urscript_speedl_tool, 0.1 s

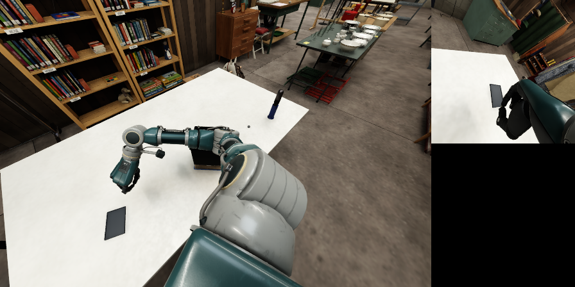R -337 570 224, -21 98 -3, -29 -9 -95, 0, tips 18 37 106, 19 53 108, 7 44 68, -10 41 61, -21 40 55. Base. Head -64 52. Camera 715, 0 79 61, 100 0 0

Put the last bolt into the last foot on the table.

speedl(in_tool([-0.010, -0.027, -0.106, 0.12, 0.11, 0.55]), a=5)
rq_move(255)
set_thumb([0.000, 0.000, 0.000])
set_index([0.000, 0.000, 0.000])
set_middle([0.000, 0.000, 0.000])
set_ring([0.000, 0.000, 0.000])
set_little([0.000, 0.000, 0.000])
set_base([0.000, 0.000, 0.00])
set_head([0.00, 0.00])
